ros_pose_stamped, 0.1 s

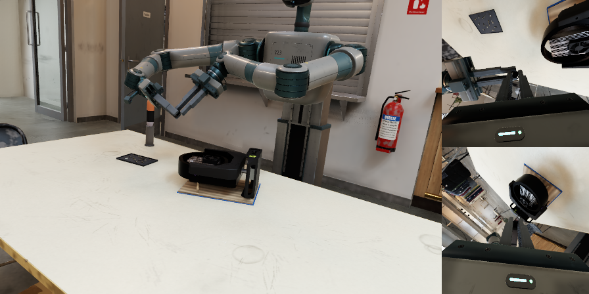R 582 -221 240, 2 92 -39, -77 -24 -59, 13. L 566 -206 254, 64 -29 -71, -1 93 -38, 17. Base. Camera 1547 690 475, -79 -56 -26, -60 80 8
right_pose: {position: {x: 0.5819, y: -0.2207, z: 0.2398}, orientation: {x: -0.752, y: 0.358, z: 0.229, w: 0.504}}
right_gripper: {position: 0.0135}
left_pose: {position: {x: 0.5661, y: -0.2059, z: 0.2542}, orientation: {x: -0.068, y: 0.922, z: -0.180, w: 0.335}}
left_gripper: {position: 0.0170}
base: {forward: 0.0000, left: 0.0000, turn_left: 0.000}

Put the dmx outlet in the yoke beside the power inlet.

right_pose: {position: {x: 0.5813, y: -0.2208, z: 0.2396}, orientation: {x: -0.752, y: 0.358, z: 0.229, w: 0.504}}
right_gripper: {position: 0.0285}
left_pose: {position: {x: 0.5664, y: -0.2059, z: 0.2537}, orientation: {x: -0.069, y: 0.922, z: -0.178, w: 0.336}}
left_gripper: {position: 0.0000}
